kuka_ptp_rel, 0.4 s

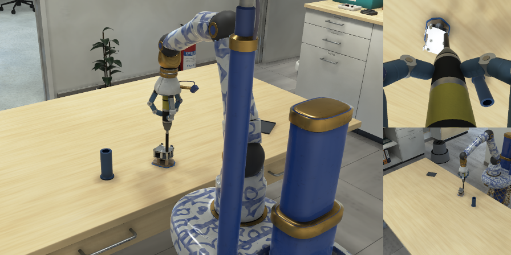R joints 17 17 10 101 0 61 -109, 494 -54 194, 1 4 -100, -20 98 4, 29, tips 0 -24 132, 23 11 132, -17 7 132. Torso joints 455. Base. Camera -744 821 884, 70 -56 -43, -61 -79 3

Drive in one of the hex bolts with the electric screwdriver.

GRIP(14.0)
